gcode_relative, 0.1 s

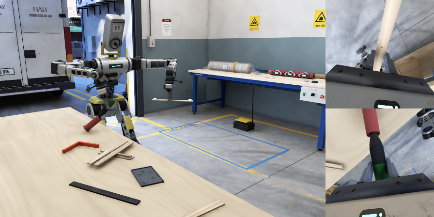R 492 -264 917, 12 23 -97, -88 47 0, 37. L 432 271 881, 0 -1 -100, 67 -74 1, 26. Base. Camera 1998 -976 1306, -77 58 -24, 60 80 -1

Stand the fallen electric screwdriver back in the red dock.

T1 G91 G1 X-1.8 Y-4.4 Z4.0 A1.5 B-0.8 C0.3 S0.0
T2 G91 G1 X0.0 Y0.0 Z0.0 A0.0 B0.0 C0.0 S16.2
